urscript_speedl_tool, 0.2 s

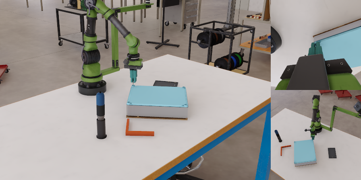R -8 691 1784, 1 100 0, 97 -1 -26, 5. Camera 803, 0 39 92, 100 0 0

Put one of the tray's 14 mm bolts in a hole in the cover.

speedl(in_tool([0.002, 0.002, 0.014, -0.03, 0.00, 0.00]), a=5)
rq_move(242)
